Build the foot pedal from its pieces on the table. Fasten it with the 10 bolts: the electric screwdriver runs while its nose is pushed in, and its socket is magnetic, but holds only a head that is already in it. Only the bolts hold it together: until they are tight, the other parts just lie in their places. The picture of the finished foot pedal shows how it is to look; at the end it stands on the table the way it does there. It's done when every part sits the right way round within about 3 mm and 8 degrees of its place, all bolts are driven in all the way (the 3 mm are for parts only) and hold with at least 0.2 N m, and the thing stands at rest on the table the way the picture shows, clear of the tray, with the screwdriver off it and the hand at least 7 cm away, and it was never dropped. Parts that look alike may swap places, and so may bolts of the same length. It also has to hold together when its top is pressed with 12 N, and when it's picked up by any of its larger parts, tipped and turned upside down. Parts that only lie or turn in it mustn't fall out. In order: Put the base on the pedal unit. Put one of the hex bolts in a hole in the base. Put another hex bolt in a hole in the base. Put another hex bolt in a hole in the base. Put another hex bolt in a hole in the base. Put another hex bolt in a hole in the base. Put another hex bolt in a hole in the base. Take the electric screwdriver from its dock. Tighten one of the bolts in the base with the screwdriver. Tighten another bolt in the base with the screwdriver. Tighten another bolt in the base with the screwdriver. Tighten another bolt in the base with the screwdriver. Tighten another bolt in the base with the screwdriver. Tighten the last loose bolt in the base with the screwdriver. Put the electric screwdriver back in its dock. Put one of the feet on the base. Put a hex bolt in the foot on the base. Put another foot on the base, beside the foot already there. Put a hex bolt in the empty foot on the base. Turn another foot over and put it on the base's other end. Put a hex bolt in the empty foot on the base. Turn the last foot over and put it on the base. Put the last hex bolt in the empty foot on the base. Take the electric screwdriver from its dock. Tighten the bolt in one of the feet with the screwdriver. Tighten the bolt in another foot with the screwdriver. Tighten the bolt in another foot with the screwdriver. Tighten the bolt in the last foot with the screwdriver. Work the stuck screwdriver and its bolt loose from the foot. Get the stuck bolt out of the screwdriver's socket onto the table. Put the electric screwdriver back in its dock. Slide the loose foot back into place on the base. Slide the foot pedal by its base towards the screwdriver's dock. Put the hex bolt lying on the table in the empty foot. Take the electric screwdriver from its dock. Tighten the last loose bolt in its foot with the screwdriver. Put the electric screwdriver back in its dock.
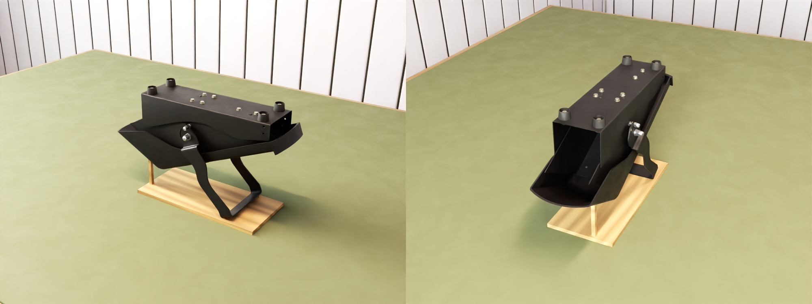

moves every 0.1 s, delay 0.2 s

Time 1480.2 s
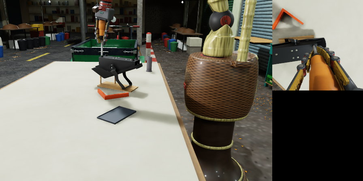C518 R453533570484598510413481545027e555413568

hold
hold
hold
hold
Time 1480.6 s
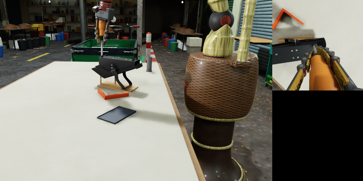C518 R453533570484598510413481545027e555413568

hold
hold
hold
hold
